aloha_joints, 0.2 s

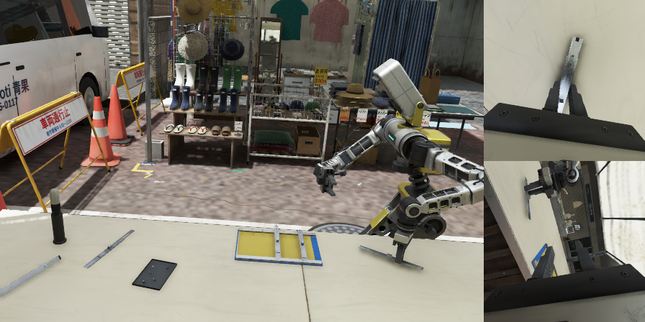R joints 43 7 -63 83 -60 36 -166, 387 211 912, -12 99 1, 2 0 100, 40. L joints 92 123 -112 118 -101 72 145, 178 515 782, 0 0 -100, 53 85 0, 18. Torso joints 341. Base. Camera 731 1838 1608, 3 -94 -34, -100 -5 5
[1.600, 2.140, -1.958, 2.059, -1.763, 1.258, 2.536, 0.16, 0.756, 0.118, -1.098, 1.450, -1.048, 0.637, -2.890, 0.37, 0.341, 0.000, 0.000, 0.000]

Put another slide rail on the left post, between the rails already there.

[1.589, 2.116, -1.888, 2.071, -1.729, 1.310, 2.441, 0.01, 0.756, 0.118, -1.098, 1.450, -1.048, 0.637, -2.890, 0.37, 0.341, 0.000, 0.000, 0.000]
